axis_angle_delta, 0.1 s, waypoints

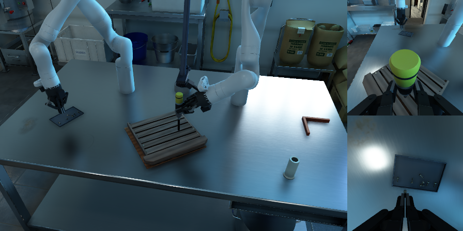R 419 -544 88, 0 6 -100, -94 33 2, 2. L 442 65 196, -8 -81 -58, -100 9 0, 31. Camera 1415 218 914, -78 -15 -61, -19 98 0

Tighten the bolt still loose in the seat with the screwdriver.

right position: 0.5 1.1 1.7; rotation: 0.38 -0.10 0.92 13.7; gripper: 0.0
left position: 4.4 -6.0 0.0; rotation: -0.02 -0.15 0.99 2.0; gripper: 0.0
